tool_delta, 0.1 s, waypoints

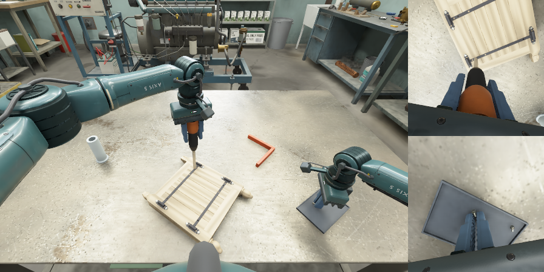R 376 569 319, 0 100 0, 28 0 96, 5. L -35 391 447, 1 100 -2, -94 0 -33, 37. Base. Head 0 41. Camera 584, 0 66 75, 100 0 0

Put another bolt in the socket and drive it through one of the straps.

R502499501500500499502 L500501499500500500491 E503500
